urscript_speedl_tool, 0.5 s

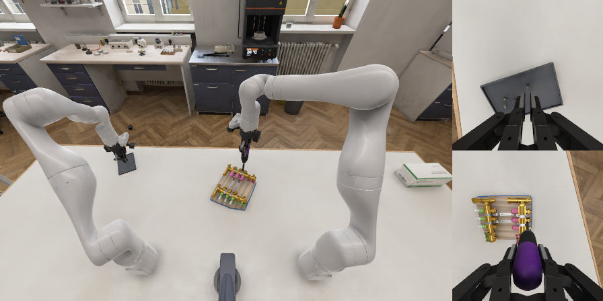R 92 597 560, -1 100 0, 44 0 90, 35. L -590 771 648, 0 100 0, 14 0 -99, 7. Camera 826, 0 73 68, 100 0 0

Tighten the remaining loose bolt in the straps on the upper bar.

speedl(in_tool([-0.001, 0.000, 0.006, 0.00, 0.00, 0.00]), a=5) # right
rq_move(255) # right
speedl(in_tool([0.000, 0.000, 0.000, 0.00, 0.00, 0.00]), a=5) # left
rq_move(229) # left
